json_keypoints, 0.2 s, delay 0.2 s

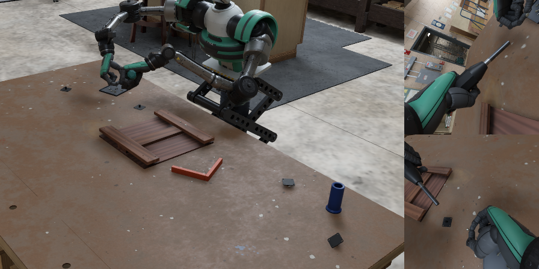R 558 -98 827, -43 60 -67, 88 13 -45, 0, tips 17 40 106, 19 53 108, 7 45 64, -10 43 57, -21 41 52. L 686 118 896, 49 12 -86, -56 80 -21, 0, tips 37 -65 102, 20 -35 73, 6 -33 72, -9 -28 69, -21 -27 68. Base. Camera 1719 1680 1714, -60 -65 -47, -75 65 5
{"right": {"points": [609.8, -169.5, 907.8, 548.9, -98.9, 831.6, 566.5, -96.2, 822.6], "thumb": [17.4, 39.7, 105.9], "index": [19.0, 52.5, 107.6], "middle": [6.7, 44.5, 64.3], "ring": [-10.2, 42.5, 57.4], "little": [-21.5, 41.0, 52.3]}, "left": {"points": [626.4, 103.7, 999.5, 680.0, 125.6, 893.9, 691.2, 109.6, 898.2], "thumb": [37.3, -65.3, 101.7], "index": [19.6, -34.6, 72.8], "middle": [5.6, -33.4, 72.2], "ring": [-8.6, -28.4, 69.5], "little": [-21.0, -27.4, 68.2]}, "base": [0.0, 0.0, 0.000]}

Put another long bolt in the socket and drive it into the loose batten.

{"right": {"points": [616.5, -153.0, 901.9, 553.7, -70.6, 840.4, 570.2, -68.9, 829.2], "thumb": [18.1, 42.0, 104.0], "index": [19.5, 48.9, 105.4], "middle": [6.6, 44.1, 64.7], "ring": [-10.3, 42.8, 57.3], "little": [-20.7, 40.9, 52.5]}, "left": {"points": [626.8, 104.6, 1001.6, 679.4, 126.3, 895.4, 690.7, 110.3, 899.7], "thumb": [34.7, -71.5, 98.1], "index": [21.5, -42.6, 53.7], "middle": [5.5, -42.3, 55.2], "ring": [-9.8, -41.4, 48.4], "little": [-22.6, -38.6, 47.3]}}
